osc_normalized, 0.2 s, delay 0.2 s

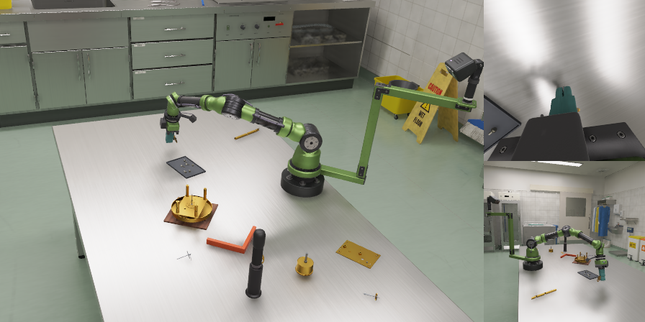R -27 -608 46, -21 -23 -95, -74 -60 30, 1. Camera 1715 333 1079, -82 -28 -50, -36 93 7

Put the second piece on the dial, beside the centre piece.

[0.116, 0.040, 0.009, 0.039, -0.001, 0.142, 0.99]
